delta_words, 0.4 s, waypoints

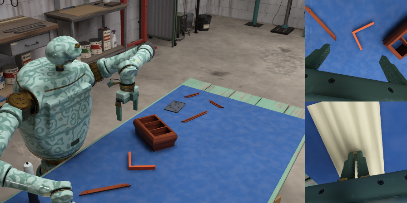R -307 1067 957, 0 100 0, 77 0 64, 7. L -98 774 1401, 0 100 0, 55 -1 83, 110. Base. Camera 1087, 1 45 89, 100 -2 0

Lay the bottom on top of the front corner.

R up 5 cw 1 close 7 L right 0 B500500500
